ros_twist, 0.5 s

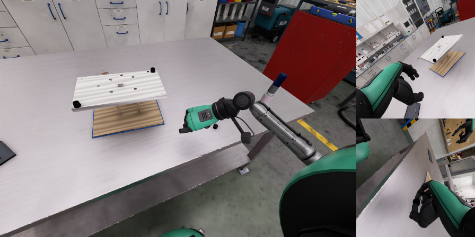R 439 -247 46, 42 1 -91, 7 100 4, 5, tips 17 33 106, 18 61 107, 6 44 63, -11 42 57, -22 42 52. L 465 253 256, 20 -22 -95, -86 42 -28, 43, tips 15 -18 125, 24 -76 125, 6 -75 125, -10 -40 66, -21 -39 59. Base. Head -24 39. Camera 151 -35 493, 59 -32 -74, -40 -91 7

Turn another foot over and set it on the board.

right_twist: {linear: {x: 0.020, y: 0.046, z: 0.188}, angular: {x: 0.32, y: 0.46, z: -0.39}}
right_gripper: {position: 0.000}
right_thumb: {thumb_x: 0.000, thumb_y: 0.000, thumb_z: 0.000}
right_index: {index_x: 0.000, index_y: 0.000, index_z: 0.000}
right_middle: {middle_x: 0.000, middle_y: 0.000, middle_z: 0.000}
right_ring: {ring_x: 0.000, ring_y: 0.000, ring_z: 0.000}
right_little: {little_x: 0.000, little_y: 0.000, little_z: 0.000}
left_twist: {linear: {x: 0.041, y: -0.059, z: 0.012}, angular: {x: -0.52, y: 0.32, z: 0.27}}
left_gripper: {position: 0.043}
left_thumb: {thumb_x: 0.000, thumb_y: 0.000, thumb_z: 0.000}
left_index: {index_x: 0.000, index_y: 0.000, index_z: 0.000}
left_middle: {middle_x: 0.000, middle_y: 0.000, middle_z: 0.000}
left_ring: {ring_x: 0.000, ring_y: 0.000, ring_z: 0.000}
left_little: {little_x: 0.000, little_y: 0.000, little_z: 0.000}
cmd_vel: {linear: {x: 0.000, y: 0.000}, angular: {z: 0.000}}
head: {pan: 0.00, tilt: 0.00}
